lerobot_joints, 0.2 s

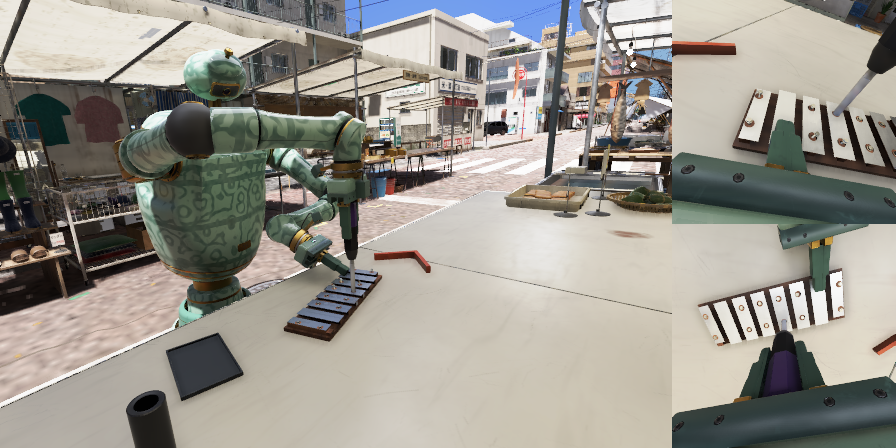R joints 114 24 -101 83 132 -103 90, 570 -115 164, 0 0 -100, 0 100 0, 29. L joints 70 7 -99 104 35 -121 -39, 510 -34 33, 88 0 -47, 0 -100 1, 0. Torso joints 225. Base. Camera 874 -787 374, -43 87 -25, 90 43 -5
{"right_j1.pos": 113.7, "right_j2.pos": 24.0, "right_j3.pos": -100.6, "right_j4.pos": 83.2, "right_j5.pos": 132.3, "right_j6.pos": -102.6, "right_j7.pos": 89.7, "right_grip.pos": 26, "left_j1.pos": 69.7, "left_j2.pos": 7.1, "left_j3.pos": -99.4, "left_j4.pos": 104.1, "left_j5.pos": 35.0, "left_j6.pos": -121.0, "left_j7.pos": -39.3, "left_grip.pos": 0, "t1.pos": 224.8, "forward.pos": 0.0, "left.pos": 0.0, "turn_left.pos": 0.0}

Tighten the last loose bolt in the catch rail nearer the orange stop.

{"right_j1.pos": 113.8, "right_j2.pos": 23.8, "right_j3.pos": -100.2, "right_j4.pos": 82.5, "right_j5.pos": 132.6, "right_j6.pos": -103.1, "right_j7.pos": 88.4, "right_grip.pos": 17, "left_j1.pos": 69.7, "left_j2.pos": 7.2, "left_j3.pos": -99.8, "left_j4.pos": 103.1, "left_j5.pos": 36.0, "left_j6.pos": -119.2, "left_j7.pos": -39.9, "left_grip.pos": 0, "t1.pos": 223.8, "forward.pos": 0.0, "left.pos": 0.0, "turn_left.pos": 0.0}
